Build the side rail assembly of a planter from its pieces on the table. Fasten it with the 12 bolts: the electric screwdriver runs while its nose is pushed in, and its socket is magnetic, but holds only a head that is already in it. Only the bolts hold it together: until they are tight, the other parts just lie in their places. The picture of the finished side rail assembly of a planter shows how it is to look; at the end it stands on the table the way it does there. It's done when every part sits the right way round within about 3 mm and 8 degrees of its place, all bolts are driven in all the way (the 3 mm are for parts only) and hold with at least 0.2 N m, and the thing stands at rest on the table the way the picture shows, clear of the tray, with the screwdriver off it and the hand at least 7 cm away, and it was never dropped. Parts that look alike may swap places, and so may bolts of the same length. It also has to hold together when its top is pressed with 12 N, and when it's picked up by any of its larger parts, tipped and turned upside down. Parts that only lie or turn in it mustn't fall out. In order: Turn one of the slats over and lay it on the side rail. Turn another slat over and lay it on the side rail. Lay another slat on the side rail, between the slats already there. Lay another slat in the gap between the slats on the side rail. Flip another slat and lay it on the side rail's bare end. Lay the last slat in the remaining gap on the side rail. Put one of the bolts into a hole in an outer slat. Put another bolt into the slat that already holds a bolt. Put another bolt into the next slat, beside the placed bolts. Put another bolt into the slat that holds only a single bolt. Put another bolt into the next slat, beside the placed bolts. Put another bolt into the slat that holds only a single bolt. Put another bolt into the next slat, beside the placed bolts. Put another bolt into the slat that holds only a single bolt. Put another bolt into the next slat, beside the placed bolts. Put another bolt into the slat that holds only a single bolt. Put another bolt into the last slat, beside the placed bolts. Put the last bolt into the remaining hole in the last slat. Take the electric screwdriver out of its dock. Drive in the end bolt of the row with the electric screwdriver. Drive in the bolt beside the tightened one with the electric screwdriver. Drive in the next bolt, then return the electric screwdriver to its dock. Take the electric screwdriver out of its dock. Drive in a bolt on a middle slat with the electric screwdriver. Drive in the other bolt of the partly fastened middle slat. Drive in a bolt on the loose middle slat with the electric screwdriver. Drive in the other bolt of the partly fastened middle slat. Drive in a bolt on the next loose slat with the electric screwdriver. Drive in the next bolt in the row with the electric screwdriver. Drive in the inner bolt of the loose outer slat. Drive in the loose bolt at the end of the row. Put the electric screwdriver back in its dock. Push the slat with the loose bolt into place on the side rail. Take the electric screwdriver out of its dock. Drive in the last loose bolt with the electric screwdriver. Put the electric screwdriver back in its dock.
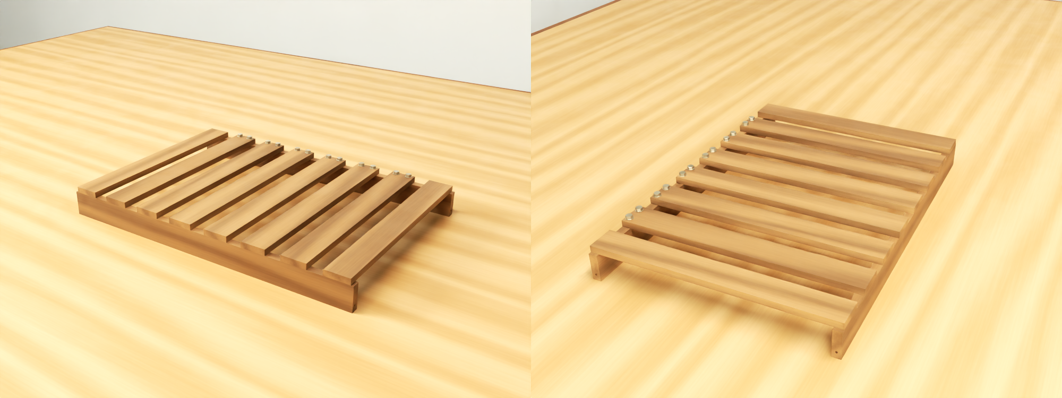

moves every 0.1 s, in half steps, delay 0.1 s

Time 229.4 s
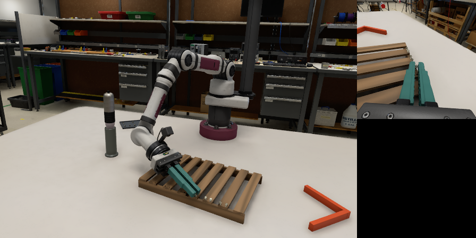C518 R516598394563534431425503433006

R500500500500500500506
hold
hold
hold
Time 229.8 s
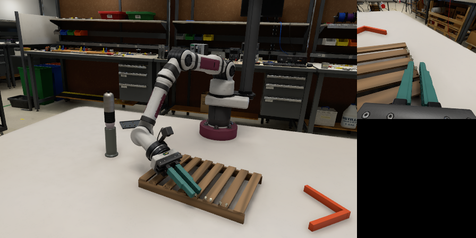C518 R516598394563534431425503433012

R499496501
R497484503
R492474509500504503500
R471476524502508510500
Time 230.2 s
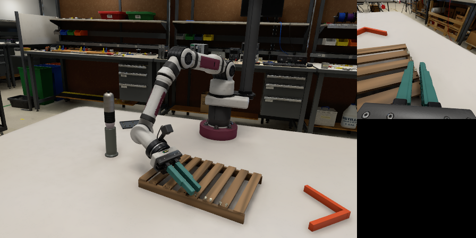C518 R515595395562535430424503435012

R451484542503510517500
R441490557505512524500
R435492567506514528500
R432492570507516527500
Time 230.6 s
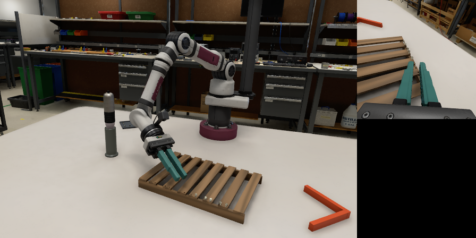C518 R503592407548546425419491442012

R432496573510514527500
R435500576513514527500
R438504582513514527500
R439508586515512525500
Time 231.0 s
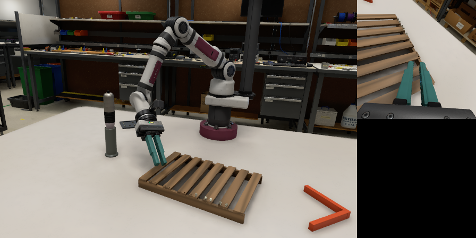C518 R487591427526561425415477452012

R442508589517512522500
R448504588519512521500
R450502588519510521500
R449502590520510519500
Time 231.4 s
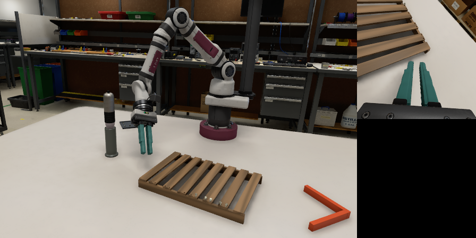C518 R477592444511571431415470456012

R449504593523510519500
R452508596524510518500
R455510595524510515500
R460508598524510512500
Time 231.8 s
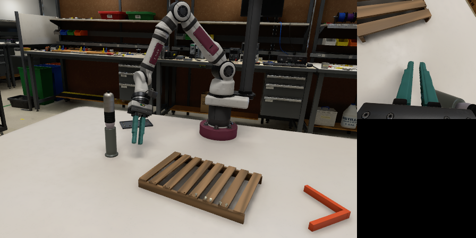C518 R465593467495583445416466457012

R463506601526510514500
R469506601527510512500
R472506601528510508500
R475508601528508505500
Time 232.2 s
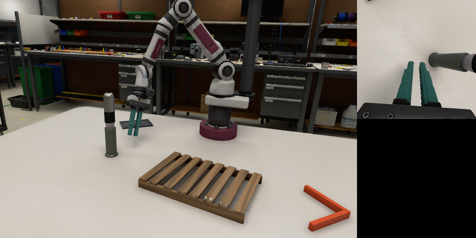C518 R459594486486590459416468457012

R476510599530508504500
R478508601528508502500
R480508604528508500500
R485512605530508498500
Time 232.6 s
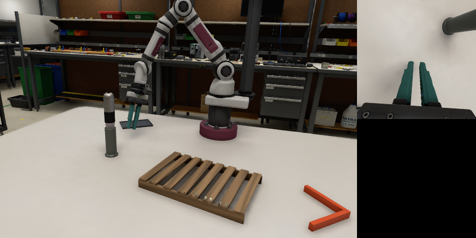C518 R455596508483596478414475456012

R489512606530508495500
R495512606528508491500
R499512602528508491500
R497514592525506491500
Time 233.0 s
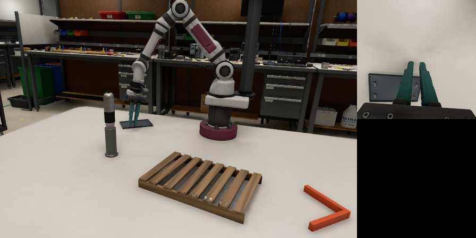C518 R454598531488599498410488457012

R494514578521506490500
R497518561517504491500
R498520545513504493500
R499520524
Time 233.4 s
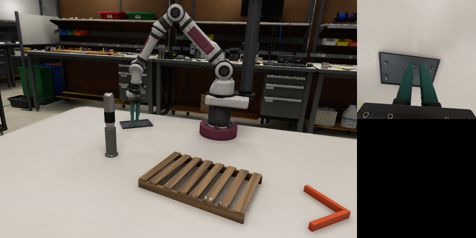C518 R453602545495599509409499459012

R499516510504500499500
R500508503
hold
hold
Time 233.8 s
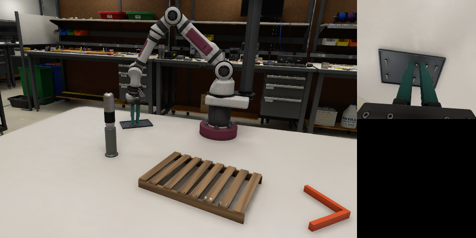C518 R453604546495599511409500459012

hold
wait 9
R500502500
R500506500
R501510501
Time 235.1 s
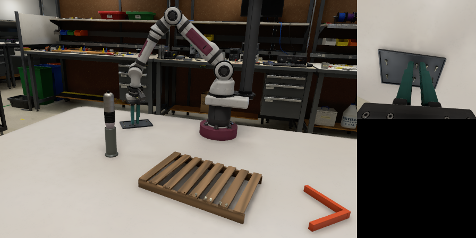C518 R453605546495599511409500459012

R500512500
R497510500
hold
R500502500
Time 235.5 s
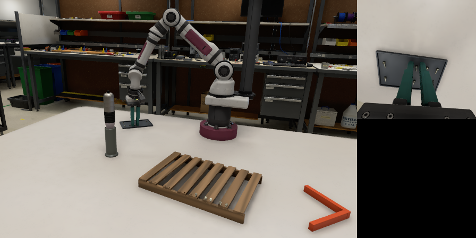C518 R453607546495599511409500459012

R500500500500500500497
R500500500500500500505
hold
R500500500500500500497
hold
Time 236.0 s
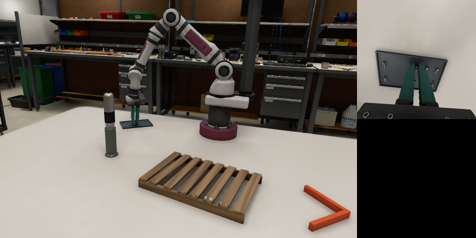C518 R453607546495599511409500459006

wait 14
R501500499
R501490493499500501500
R498478484496500504500
R495474459490498507500
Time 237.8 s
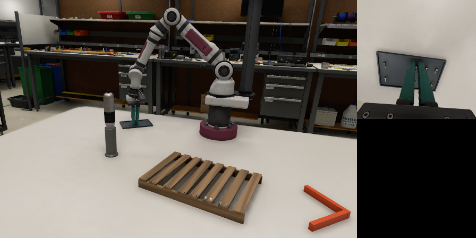C518 R453604544494599509409498459006

R495476431485494510500
R499478412479492510500
R501480401475492509500
R507484395472492509500
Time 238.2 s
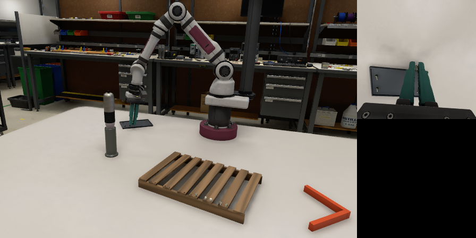C518 R452599523485599493412484456006

R511486394470492508500
R515486395470492505500
R517488396470492502500
R517490396470492499500
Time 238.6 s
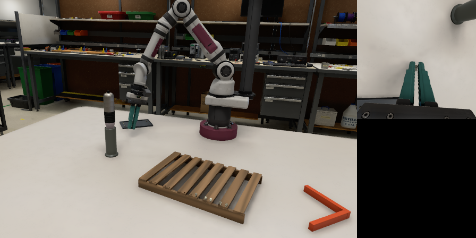C518 R456597503483595475415473456006

R518490395470492496500
R525490391470490493500
R532492392469490492500
R534492393470490491500
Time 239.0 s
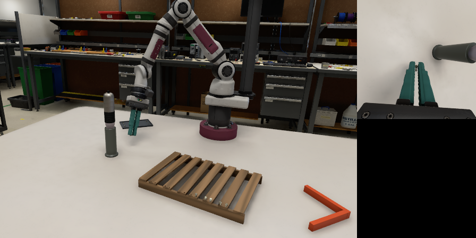C518 R461595480489589455416468456006

R537492393472490489500
R539492399474490486500
R544494403474490483500
R545492405474488483500
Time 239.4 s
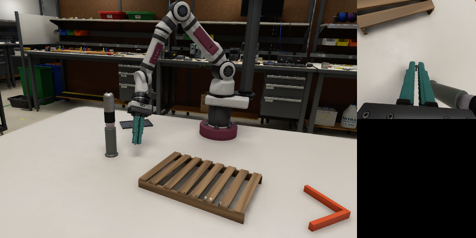C518 R470594458501580439416468456006

R544492406476488482500
R545492407478488479500
R550492409480488478500
R555496411480486478500
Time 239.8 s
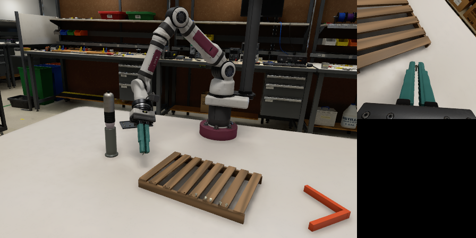C518 R480592437518568429416474453006

R558498411481486476500
R562498413484486473500
R565496416485486472500
R567496420485484472500
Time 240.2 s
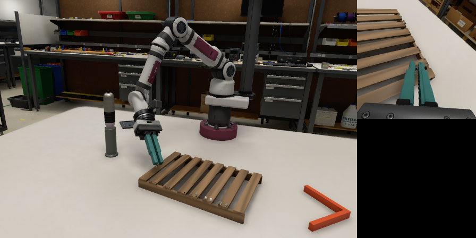C518 R495592416541553425417486445006

R567496425488484472500
R564500431491486472500
R561506437493486476500
R552508447494488480500
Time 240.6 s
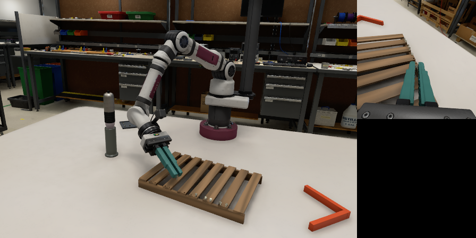C518 R509593401558540429423498436006

R540510458497492483500
R525514474497494489500
R514516488497498494500
R507512496
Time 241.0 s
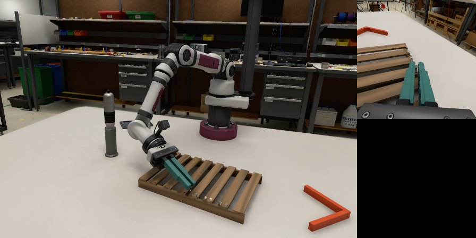C518 R514595397563534430425503434006

hold
R500502500500500500500
hold
hold
hold
